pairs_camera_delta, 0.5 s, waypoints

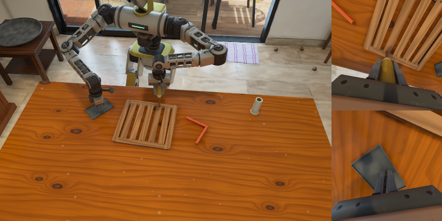R -375 -13 1508, 0 65 76, 39 70 -60, 6. L -36 -99 1432, -1 65 76, -100 1 -2, 31. Base. Camera 1171, 0 -64 -77

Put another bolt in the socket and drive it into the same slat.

R: position x=+3 y=+3 z=+7 rotation rx=+0.0 ry=+1.0 rz=+1.2 grip=+14 | L: position x=+2 y=+3 z=+3 rotation rx=+0.0 ry=+0.1 rz=-0.1 grip=-10
